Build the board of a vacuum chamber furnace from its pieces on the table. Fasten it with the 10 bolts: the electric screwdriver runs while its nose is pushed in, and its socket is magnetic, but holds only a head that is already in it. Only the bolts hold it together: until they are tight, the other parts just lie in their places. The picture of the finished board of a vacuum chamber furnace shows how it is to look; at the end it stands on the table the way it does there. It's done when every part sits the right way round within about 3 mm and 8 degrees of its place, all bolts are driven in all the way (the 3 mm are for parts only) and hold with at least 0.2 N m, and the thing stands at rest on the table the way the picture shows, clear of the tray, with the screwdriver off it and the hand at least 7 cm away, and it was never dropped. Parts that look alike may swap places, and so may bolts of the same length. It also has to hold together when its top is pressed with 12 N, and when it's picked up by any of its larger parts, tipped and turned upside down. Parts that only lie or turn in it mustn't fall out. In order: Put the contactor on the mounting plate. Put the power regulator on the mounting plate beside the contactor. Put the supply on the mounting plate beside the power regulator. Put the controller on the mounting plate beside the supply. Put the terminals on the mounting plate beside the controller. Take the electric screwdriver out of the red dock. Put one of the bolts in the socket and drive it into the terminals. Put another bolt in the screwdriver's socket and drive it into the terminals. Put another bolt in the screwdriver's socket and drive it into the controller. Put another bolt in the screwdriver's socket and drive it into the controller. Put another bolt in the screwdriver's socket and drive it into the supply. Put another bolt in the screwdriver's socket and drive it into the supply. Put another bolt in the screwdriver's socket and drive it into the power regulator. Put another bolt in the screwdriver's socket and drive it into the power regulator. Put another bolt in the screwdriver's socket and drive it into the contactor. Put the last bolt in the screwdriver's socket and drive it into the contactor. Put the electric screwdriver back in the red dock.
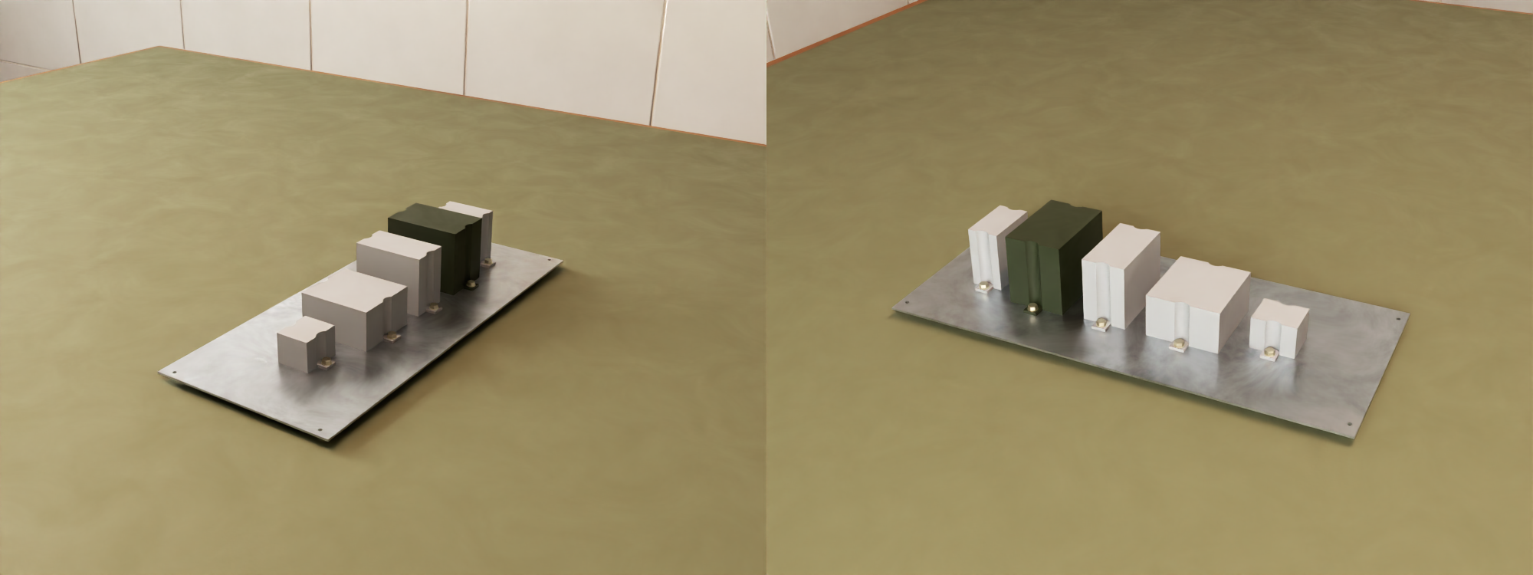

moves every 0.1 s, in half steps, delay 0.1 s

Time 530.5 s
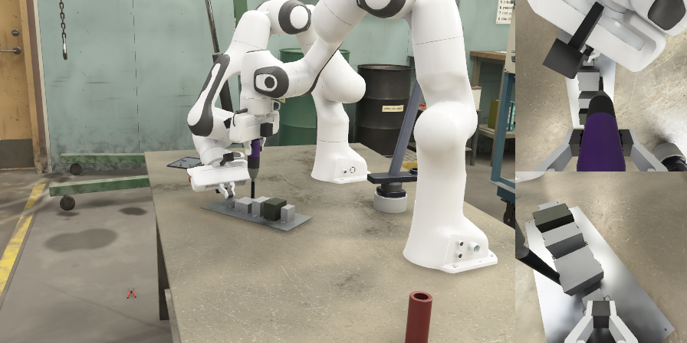C516 R480639658536557426410502457000e516508720 L497604657499600500557501582037e579492596

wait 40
L500504498
L500498498
L500492498
L502488498
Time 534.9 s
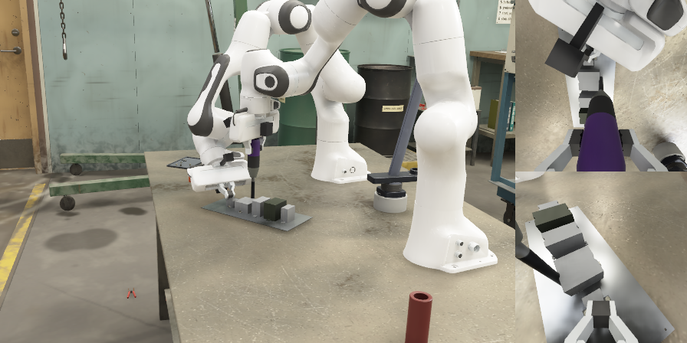C516 R480639658536557426410502457000e516507720 L497603657499600501557500582037e579492595

L500482500
L500478500
R502502502 L500476500
R502496502 L500470500
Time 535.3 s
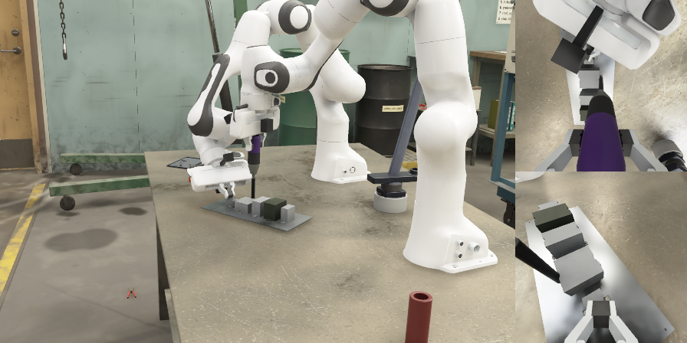C516 R480639658536557426410502457000e517507720 L498599657499600500557500582037e581491595

R497490510502498500500 L500460500
R492486519502494502500 L502454502
R483486539504484504500e506492506 L502456502
R476488556508472505500 L502466504
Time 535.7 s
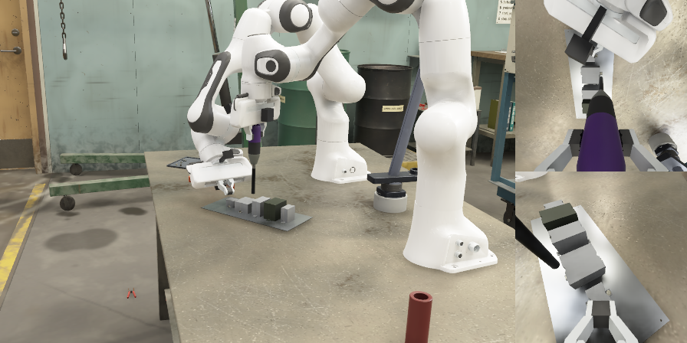C516 R478636663540559429412502452000e518506722 L498591657499600500557501582037e585489592

R466492574513460509500 L502478502
R463496585515450513500
R463500591515446515500 L500498500
R463504593513446515500
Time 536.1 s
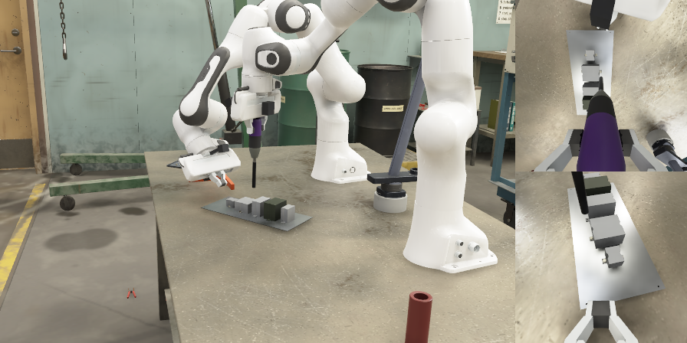C516 R470635683555570456437500422000e516506724 L498588657499600500557501582037e586488592

R463506591513444517500
R463506589511444519500
R461502589508444521500
R461502593508446521500
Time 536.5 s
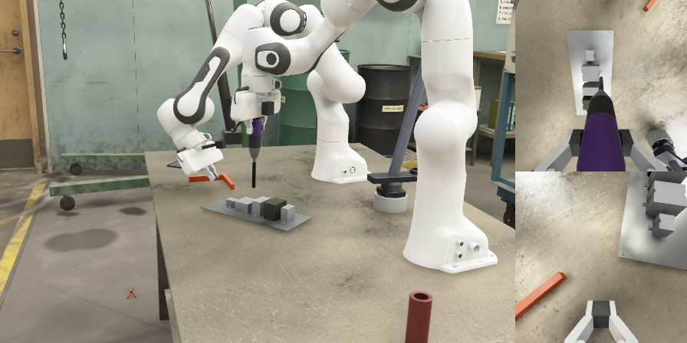C516 R462636703557581484474500403000e514507725 L498588657499600500557501582037e586488592

R461502591506446521500
R459502591502444522500
R457500593500444522500
R454500595500444522500
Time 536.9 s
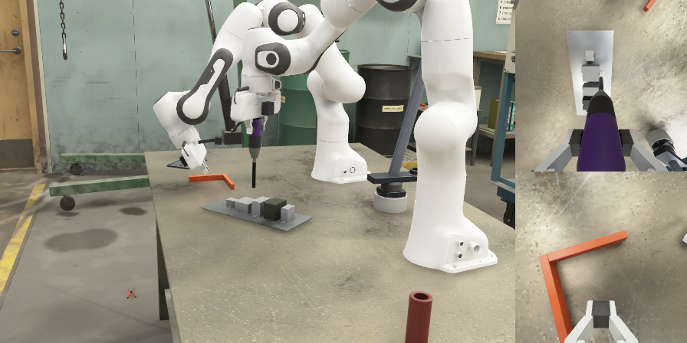C516 R454636720548588504510499400000e514506727 L498588657499600500557501582037e586488592

R457502591496444524500
R459502591494446522500e505490516
R457502591492446521500
R455502587490446521514
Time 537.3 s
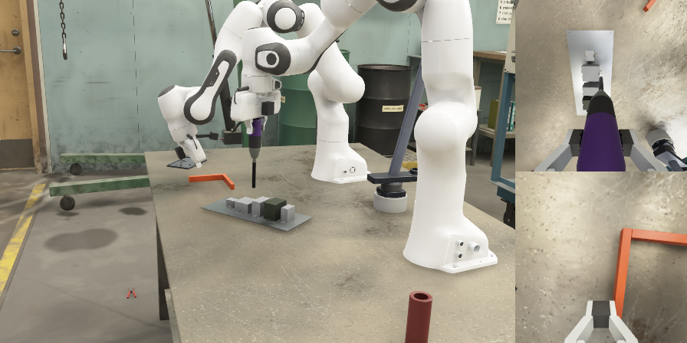C516 R445637740529594515549499413000e515504732 L498588657499600500557501582037e586488592

R457502589488446519512
R459502587486446519500
R459500587485446517500
R457496587485446515500
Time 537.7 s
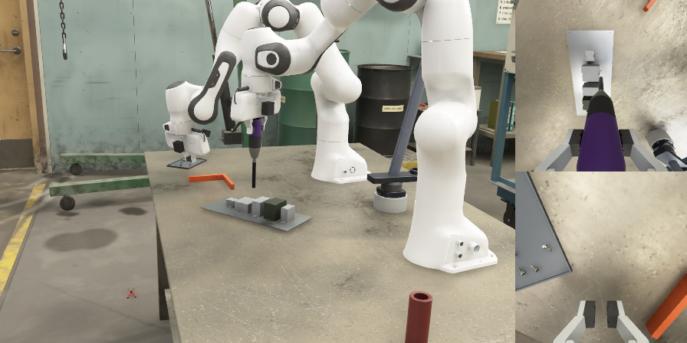C516 R435637761509599512583500444012e513504742 L498588657499600500557501582037e586488592

R459498589483446513500
R461500589481446511500
R466506580483454509500
R471512560485464507500
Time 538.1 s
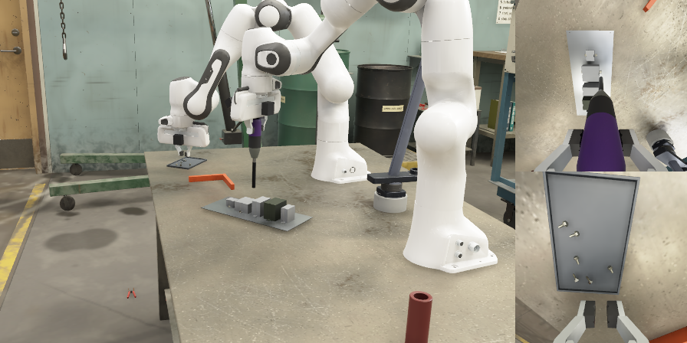C516 R428637777500600503597501476012e510506756 L498588657499600500557501582037e586488592

R481518537490478505500
R490518519494490504500
R496512506498496502500
hold
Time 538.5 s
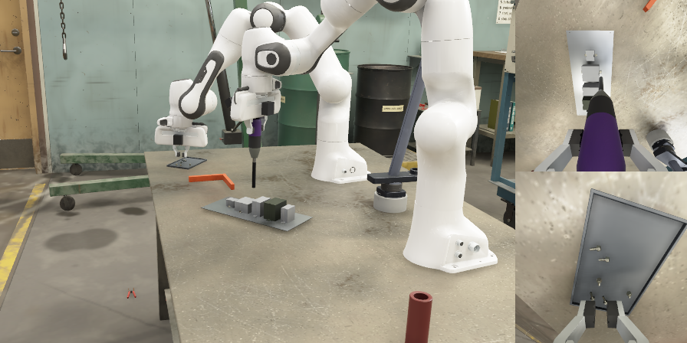C516 R425641782498600497599501487012e507510762 L498588657499600500557501582037e586488592

R498500502
hold
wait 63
R500502500 L500496502
R500508500500504500500 L501484514
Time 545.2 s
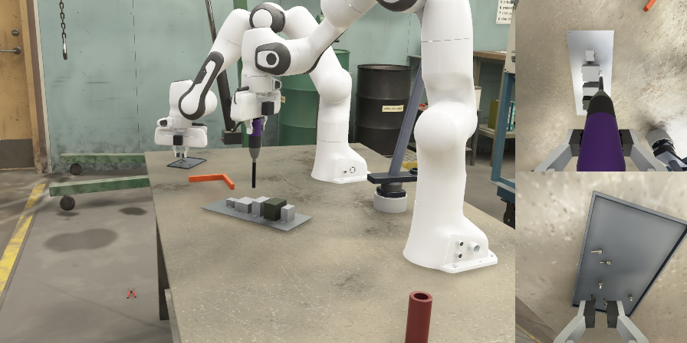C516 R425641783498600498599502487012e507510762 L498588657499600500557501582037e586488592

R500516500500506500500 L504468528
R500518500500506500500 L506450547
R498518502500506500500 L505440559
R498514502 L507434565502500500500
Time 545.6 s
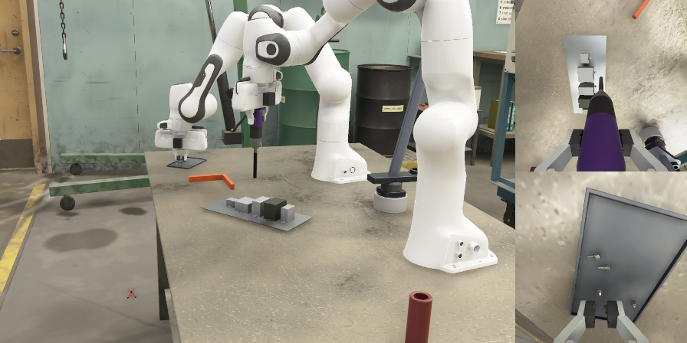C516 R425645783498600498598502482012e505512763 L499577668499600500557501582037e586489593

R500512500 L507434563
R498508500 L508442557
R498508500 L504456546
R500506500 L499476532
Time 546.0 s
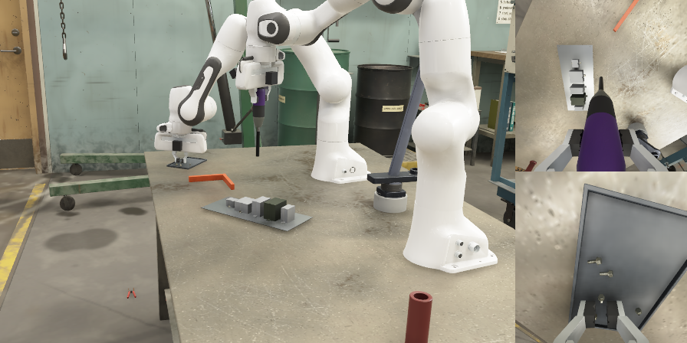C516 R425647783498600498598502482012e504514763 L501567678499600500557500582037e585490596

L500492520
R500502500 L499498508
L500498502
R502502500
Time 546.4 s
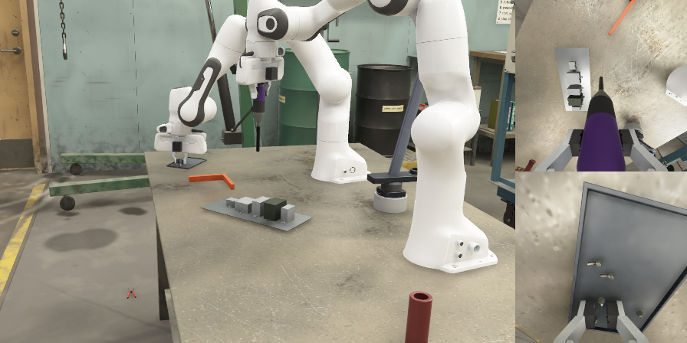C516 R425647783498600498598502482012e504514763 L501566681499600501557500582037e584490597

R500500500500500500495
R500500500
hold
hold
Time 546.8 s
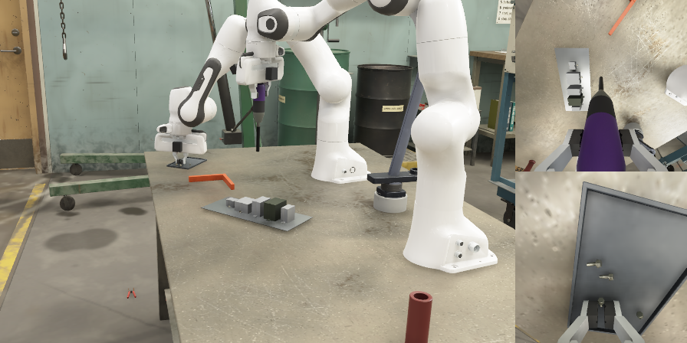C516 R425647783498600498598502482007e504514763 L501566681499600501557500582037e584490597

hold
R502500504
R503500508
R503500508
R502500504500500500505
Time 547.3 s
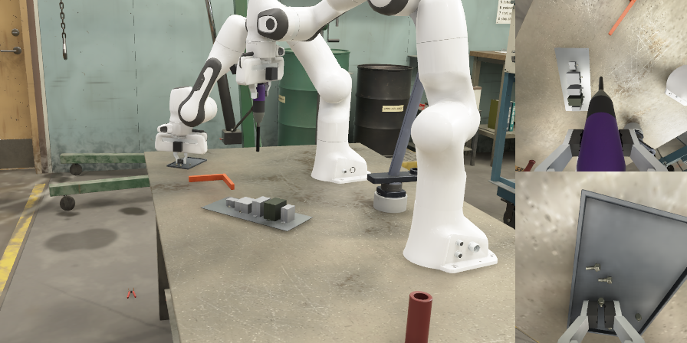C516 R425647784498600498598502482007e504514764 L501566681499600501557500582037e584490597

hold
hold
hold
hold
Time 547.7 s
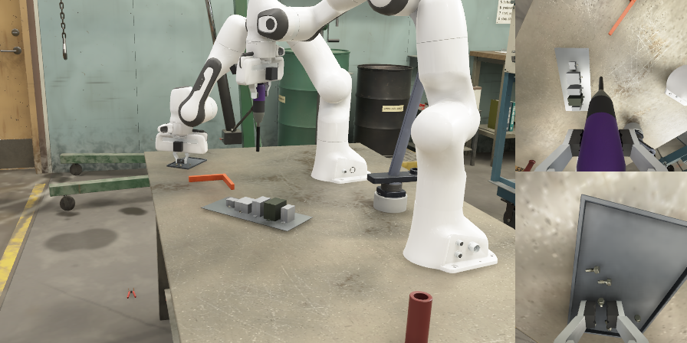C516 R425647784498600498598502482012e504514764 L501566681499600501557500582037e584490597

R498500496
R499500492
R499502492
R498502496
R500502498
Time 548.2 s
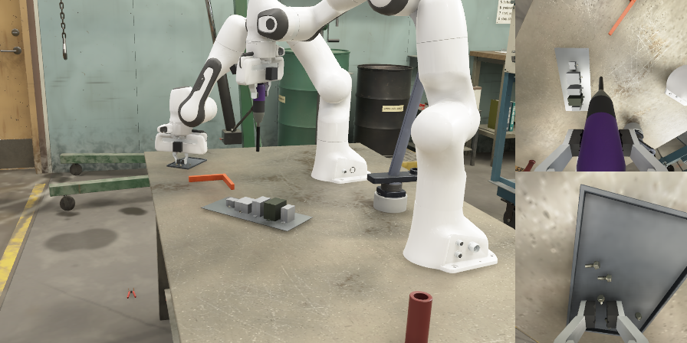C516 R425647783498600498598502482012e504514763 L501566681499600501557500582037e584490597

hold
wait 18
R500500500500500500495
hold
hold
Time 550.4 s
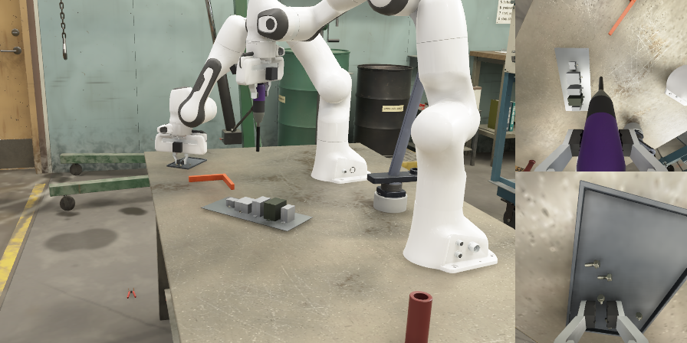C516 R425647783498600498598502482008e504514763 L501566681499600501557500582037e584490597

hold
R500500500500500500497
R500500500500500500503
hold
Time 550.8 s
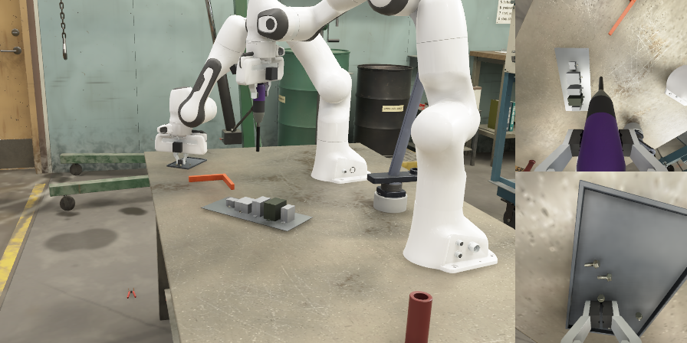C516 R425647783498600498598502482002e504514763 L501566681499600501557500582037e584490597

hold
hold
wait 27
R500494498
R500484498500502500500
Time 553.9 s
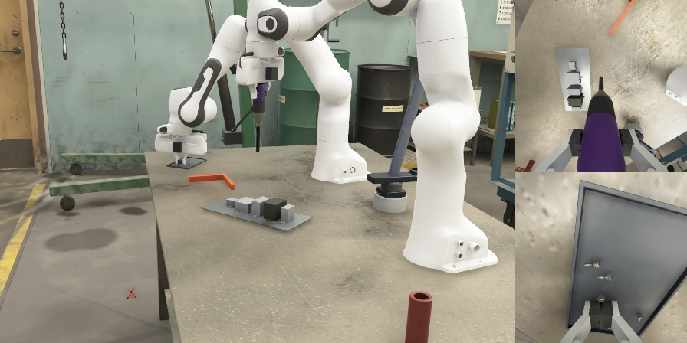C516 R425647782498600498598502482003e504514763 L501566681499600501557500582037e584490597

R507474489496508496500
R516470477495516490500
R529472458491526483500
R545476441488538477500
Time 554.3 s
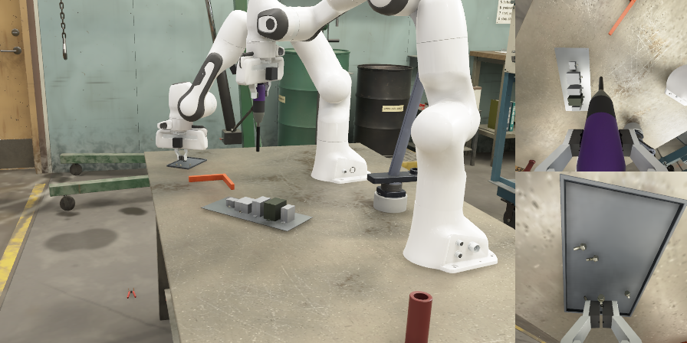C516 R429641777504600494595494470003e508509760 L501566681499600501557500582037e584490597

R554480432486544471500
R554482426487546467500
R556482424487546463500
R558482422489546461500
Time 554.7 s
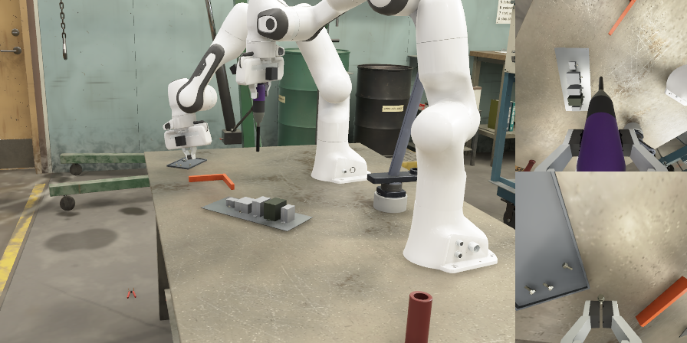C516 R440637762523595479575470442003e512505757 L501566681499600501557500582037e584490597

R558480424491544461500
R558480424491544459500
R558480424493542457500
R558482422493540457500
